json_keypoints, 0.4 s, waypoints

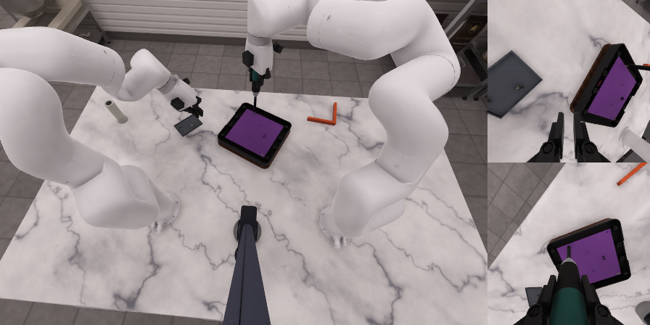R 529 6 243, 0 0 -100, -74 -67 1, 34. L 445 245 129, 1 -48 -88, 11 -87 48, 13. Camera -98 5 787, 44 4 -90, 8 -100 0
{"right": {"points": [529.6, 6.9, 362.6, 549.0, 24.6, 242.5, 509.1, -11.7, 242.7]}, "left": {"points": [443.5, 302.8, 234.3, 446.4, 230.6, 137.1, 442.7, 259.3, 121.3]}}

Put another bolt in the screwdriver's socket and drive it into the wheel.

{"right": {"points": [529.6, 6.9, 363.7, 536.4, 13.2, 243.7, 521.6, -0.2, 243.8]}, "left": {"points": [449.0, 303.3, 235.3, 455.3, 242.5, 130.7, 442.7, 270.6, 118.8]}}
